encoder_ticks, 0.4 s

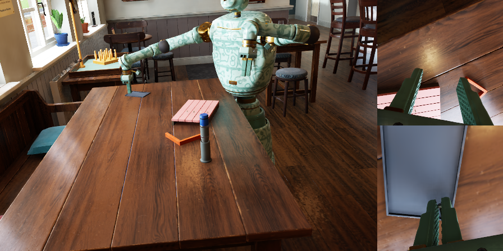R joints 62 64 -54 54 106 -96 69, 489 -612 29, 0 -1 -100, 81 59 -1, 6. L joints 115 63 -89 108 128 -112 2, 514 321 271, 21 0 -98, 96 17 21, 47. Torso joints 260. Base. Camera 1842 1162 683, -68 -63 -39, -66 75 -6
2754,2777,1431,2661,3254,951,2830,6,3354,2760,1032,3277,3503,776,2069,47,260,0,0,2048

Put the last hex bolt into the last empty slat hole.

2758,2771,1421,2656,3254,957,3058,0,3353,2760,1032,3277,3503,776,2069,47,260,0,0,2048
